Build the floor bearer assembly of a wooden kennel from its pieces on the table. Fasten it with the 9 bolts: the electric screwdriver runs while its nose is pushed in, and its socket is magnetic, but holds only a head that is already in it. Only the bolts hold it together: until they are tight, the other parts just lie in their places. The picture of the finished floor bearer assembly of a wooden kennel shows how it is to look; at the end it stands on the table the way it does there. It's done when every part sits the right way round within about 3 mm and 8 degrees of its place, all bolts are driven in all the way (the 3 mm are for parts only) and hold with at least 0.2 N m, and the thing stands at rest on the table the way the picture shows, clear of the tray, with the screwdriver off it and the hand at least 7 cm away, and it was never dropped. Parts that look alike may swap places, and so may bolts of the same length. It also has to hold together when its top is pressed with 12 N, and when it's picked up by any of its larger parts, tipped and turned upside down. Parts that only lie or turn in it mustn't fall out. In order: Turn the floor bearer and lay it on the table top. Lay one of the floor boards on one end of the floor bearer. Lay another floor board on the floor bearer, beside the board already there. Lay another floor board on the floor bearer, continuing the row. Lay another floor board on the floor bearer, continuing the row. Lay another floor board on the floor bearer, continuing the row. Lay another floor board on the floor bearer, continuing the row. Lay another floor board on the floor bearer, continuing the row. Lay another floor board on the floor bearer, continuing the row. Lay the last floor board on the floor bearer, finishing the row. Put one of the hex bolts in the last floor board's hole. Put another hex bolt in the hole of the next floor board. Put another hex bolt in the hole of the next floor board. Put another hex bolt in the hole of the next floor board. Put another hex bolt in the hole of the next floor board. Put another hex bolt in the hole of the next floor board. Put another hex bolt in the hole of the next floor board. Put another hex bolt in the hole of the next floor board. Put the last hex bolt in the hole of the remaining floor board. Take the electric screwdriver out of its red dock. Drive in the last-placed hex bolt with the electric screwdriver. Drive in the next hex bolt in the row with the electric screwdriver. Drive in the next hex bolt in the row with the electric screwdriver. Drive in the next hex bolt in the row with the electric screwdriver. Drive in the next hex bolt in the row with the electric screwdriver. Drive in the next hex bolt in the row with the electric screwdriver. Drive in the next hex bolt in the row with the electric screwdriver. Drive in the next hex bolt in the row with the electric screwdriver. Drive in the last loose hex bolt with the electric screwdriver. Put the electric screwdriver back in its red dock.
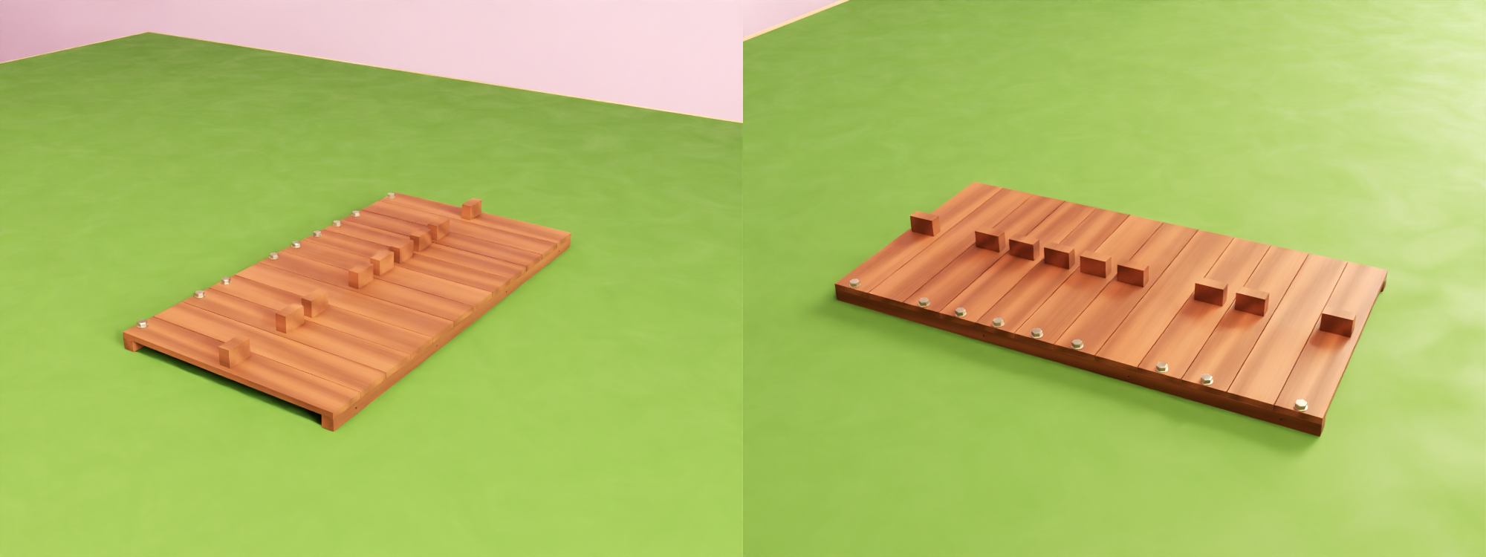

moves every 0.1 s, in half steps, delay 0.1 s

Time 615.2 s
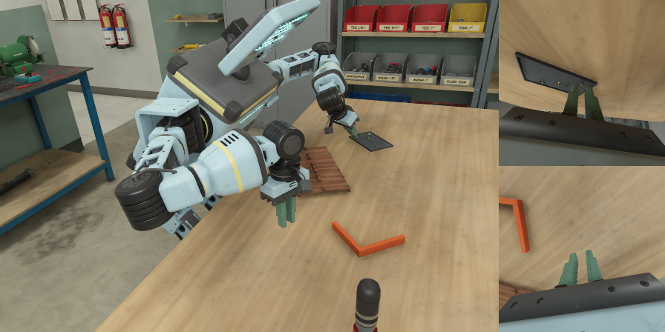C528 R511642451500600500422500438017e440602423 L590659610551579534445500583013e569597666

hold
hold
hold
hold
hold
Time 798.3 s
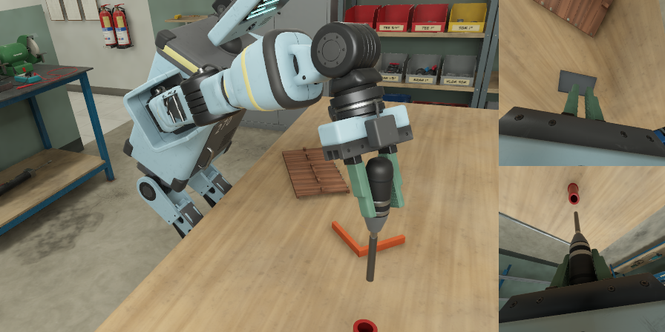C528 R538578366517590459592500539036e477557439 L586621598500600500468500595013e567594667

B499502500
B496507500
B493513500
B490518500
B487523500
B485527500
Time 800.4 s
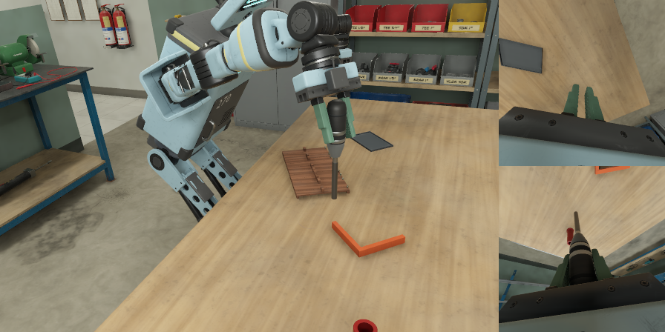C528 R535577424517590459592500539036e475557496 L583621655500600500468500595013e564594724

hold
hold
hold
hold
hold
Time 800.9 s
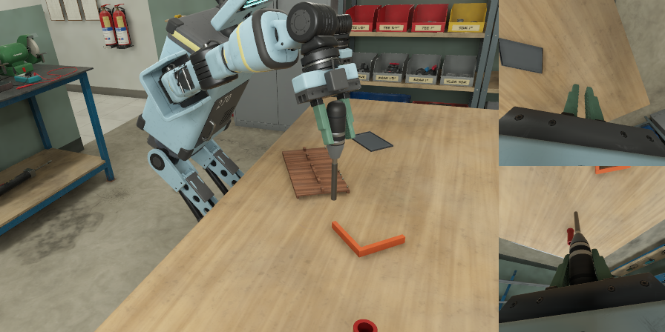C528 R535578423517590459592500539036e475557496 L584620655500600500469500595013e565594724

hold
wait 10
R501498506500504500500 L497502495498496501503
R501500524500514500500 L487504480498486505500e508494489
R502504548500528500500 L475508459497474511493e514486479
R504510574500544500500 L461512437494460514500e519484470
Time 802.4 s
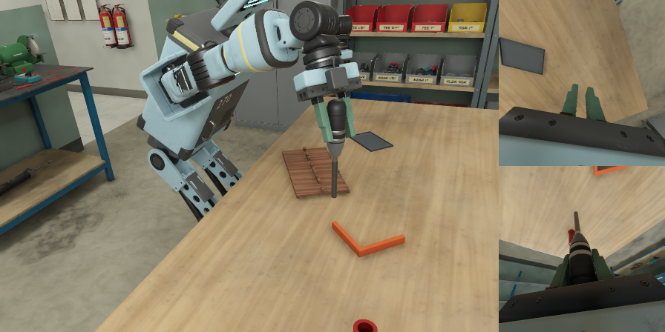C528 R536578427514590458595500532036e473557495 L582621652498600499462500592016e565593723

R505512594500556500500 L452516419489450517500
R508516604502562499500 L448520412487444518500
R509516605502562499500 L446524411484442517500e518518461
R510516607501562502500 L445522409481442516500
R508516608501564502500 L445522409480444514492
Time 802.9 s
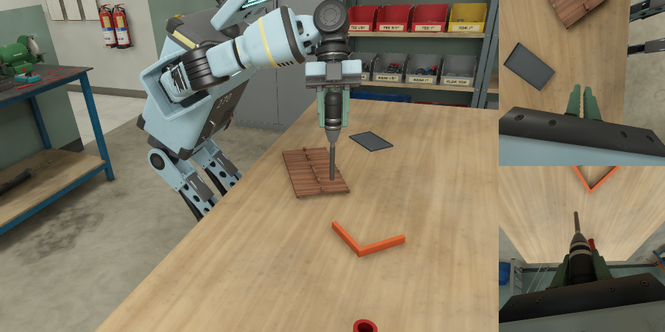C528 R537582449494590456599499486036e469557494 L570626632487598486427500568008e571594713

R510516612502564499500e540480529 L446526408479444511500
R510518612502564499500e539470536 L447530410478444509500
R510516612501564502500e540464543 L447532413477444507500
R510518612501562502500e542464546 L448534412478444505500
R512518611502564499500e538468548 L450538411478444500500
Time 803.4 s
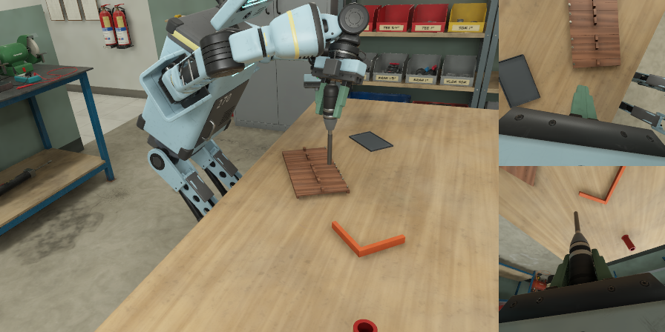C528 R540587481468589468571500430036e480552502 L554634605493591460402500517000e574602702

R512522611502564499500e536478544 L449542414478446500500
R513518613502564499500 L450538415476446497500
R515518613500562500500e532496533 L451538417477448494500
R516524611502562499500 L452540419478450493500
R516524611502562499500 L455540424480452492500
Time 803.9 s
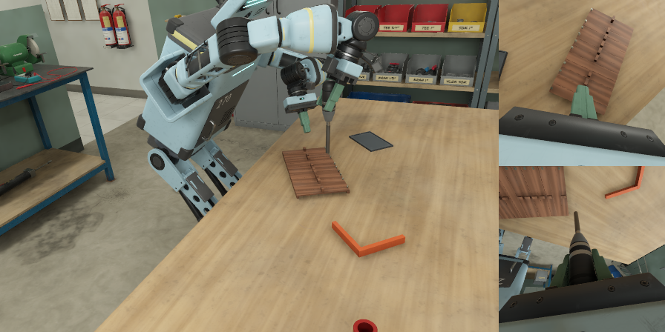C528 R542592507457589487527499404036e489547512 L542644585515583446404500473000e573617678

R516526611503564501500e522502520 L463540436485458492500
R519526612502562499500 L473540455489470492500
R521526615502562499500 L487536480493484495500
R522528614502562499500 L497528495
R523528612502562499500 L502514499500500500500
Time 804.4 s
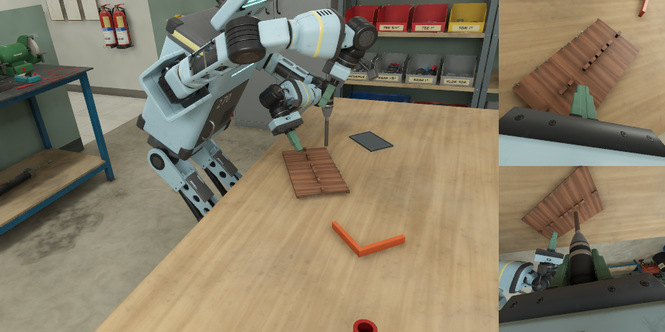C528 R547601539458590515465499406036e494547517 L534655570538574444417500444000e563631657

R521530608502562499500 Le504496500
R523530607502562499500e508506507
R524530609502562499500
R524530609502562499500
R523530607502562499500
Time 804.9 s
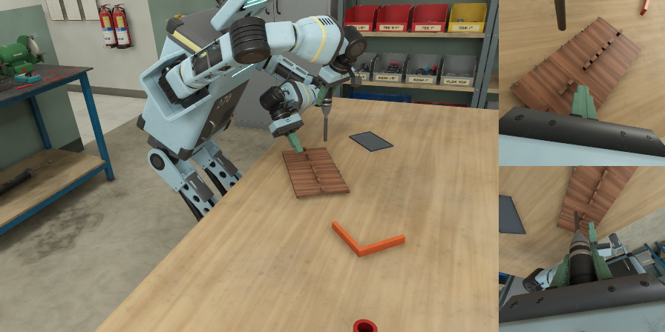C528 R552610568472590535420499439036e497548520 L534656570537574445417500444000e563631657

R522530605502562499500e512500519
R522528601501558497500
R521526586501550497500
R518524567502540499500
R510524537502524499500
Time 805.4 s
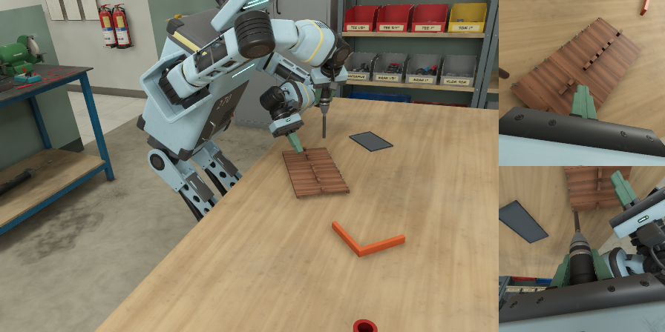C528 R557618593493590543401499486036e500546527 L534656570537574444417500444000e563631657

R505518515 L500502500
R504510503
hold
hold
hold
hold
